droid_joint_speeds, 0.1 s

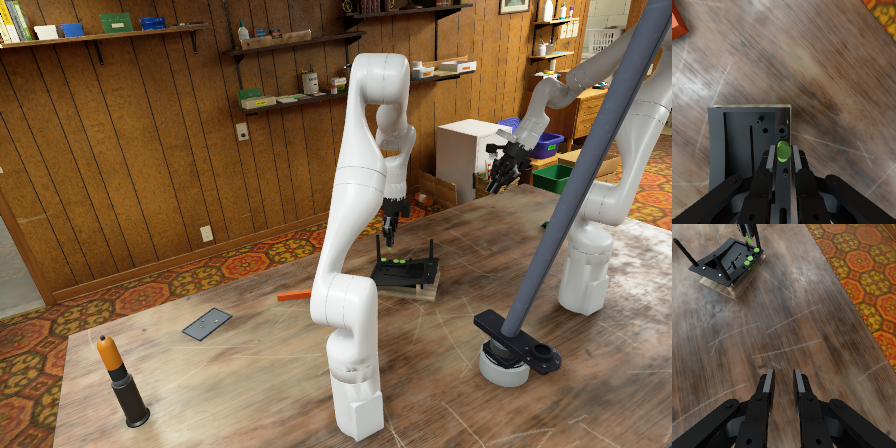R joints -78 35 -64 112 2 50 87, 424 -396 200, 18 47 -87, 94 -35 0, 20. L joints 48 40 8 85 0 54 95, 462 -20 118, 6 5 -100, 69 -73 1, 15. Camera -446 567 708, 82 -37 -44, -45 -89 -9

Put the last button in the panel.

[-0.92, 0.08, -0.22, 0.43, 0.09, -0.47, 0.62, 0.76, 0.00, 0.08, -0.02, 0.08, 0.01, -0.16, -0.03, 1.00]
